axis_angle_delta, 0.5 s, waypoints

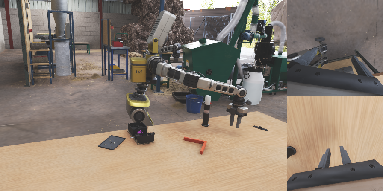R 464 -523 85, -1 0 -100, 47 -88 0, 30. L 309 313 262, -1 0 -100, 97 -23 0, 110. Base. Camera -279 -1771 643, 14 95 -28, 99 -14 3

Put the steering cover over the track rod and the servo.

right position: -2.1 -1.8 0.0; rotation: 0.13 -0.13 -0.98 2.2
left position: 1.2 -1.3 0.1; rotation: 0.00 0.00 -1.00 2.4
base: 0.0 0.0 10.2
